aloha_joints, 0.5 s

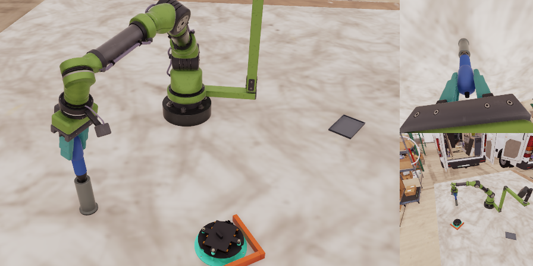R joints -6 42 -37 65 -21 95 57, 482 -186 199, -10 -27 -96, 94 -35 0, 35. Camera 1184 208 787, -80 -11 -59, -13 99 0
[-0.101, 0.730, -0.652, 1.126, -0.360, 1.652, 1.001, 0.37]

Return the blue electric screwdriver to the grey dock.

[-0.106, 0.739, -0.646, 1.165, -0.335, 1.596, 1.031, 0.00]
